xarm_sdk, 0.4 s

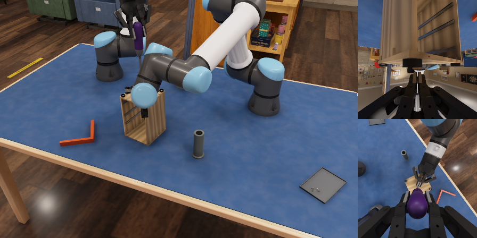R 430 -17 441, 20 28 -94, 81 -58 -1, 31. L 451 -5 230, -78 -45 -43, 50 -87 0, 2. Camera 1363 506 845, -75 -30 -59, -37 93 0
right.set_servo_cartesian([430.0, -17.2, 441.4, -179.6, -20.2, 54.2])
right.set_gripper_position(309)
left.set_servo_cartesian([451.5, -4.8, 229.5, -179.9, 64.7, 30.2])
left.set_gripper_position(19)

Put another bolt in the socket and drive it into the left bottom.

right.set_servo_cartesian([430.2, -17.2, 435.3, -179.7, -20.1, 54.6])
right.set_gripper_position(215)
left.set_servo_cartesian([451.5, -4.6, 229.6, -179.9, 64.7, 30.2])
left.set_gripper_position(0)
